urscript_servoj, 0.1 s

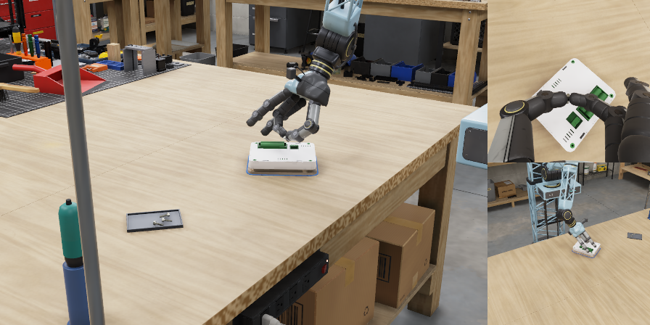R joints -1 47 -20 112 74 54 -62, 688 6 77, 15 57 -81, 97 -23 2, 1, tips 0 -14 158, 30 106 171, 0 11 160, -30 105 171. Torso joints 505. Camera -187 1253 602, 59 -72 -36, -78 -63 -1
servoj([-0.0216, 0.8219, -0.3476, 1.9508, 1.2970, 0.9354, -1.0892])
rq_move(253)
set_thumb([0.000, -0.014, 0.158])
set_index([0.030, 0.106, 0.171])
set_middle([0.000, 0.011, 0.160])
set_ring([-0.030, 0.105, 0.171])
set_torso([0.505])

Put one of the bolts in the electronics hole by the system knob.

servoj([0.0982, 0.9438, -0.3863, 1.8730, 1.3608, 1.2318, -1.2212])
rq_move(255)
set_thumb([0.000, -0.011, 0.156])
set_middle([0.000, 0.007, 0.159])
set_torso([0.507])
